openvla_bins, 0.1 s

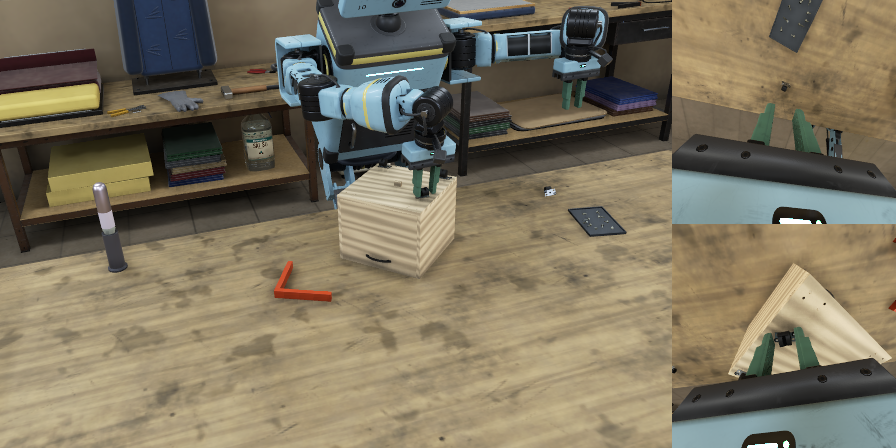R 205 -80 1539, -1 82 58, -93 20 -30, 29. L 627 -320 1768, 4 88 47, -95 18 -25, 27. Base. Camera 1622, -5 -88 -47

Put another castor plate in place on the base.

128 128 128 128 128 128 67 128 128 128 128 128 128 62 128 128 128
